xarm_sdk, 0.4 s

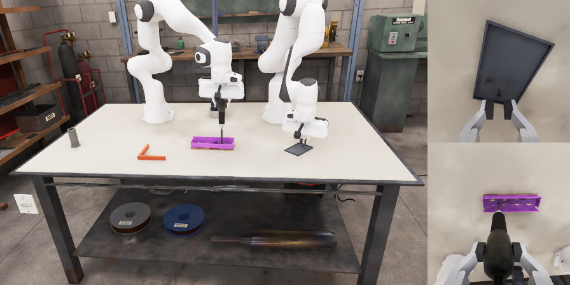R 436 81 220, 1 -4 -100, -7 -100 4, 35. L 420 456 36, 0 0 -100, -44 -90 0, 14. Camera 1770 239 674, -89 -14 -43, -13 99 -5
right.set_servo_cartesian([435.9, 80.5, 220.3, 177.9, -0.5, -3.9])
right.set_gripper_position(373)
left.set_servo_cartesian([420.5, 456.0, 35.7, -179.9, 0.2, -26.3])
left.set_gripper_position(146)

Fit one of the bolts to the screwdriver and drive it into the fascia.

right.set_servo_cartesian([435.2, 74.1, 219.3, 179.9, -0.7, -4.0])
right.set_gripper_position(4)
left.set_servo_cartesian([420.4, 455.9, 35.8, -179.9, 0.2, -26.3])
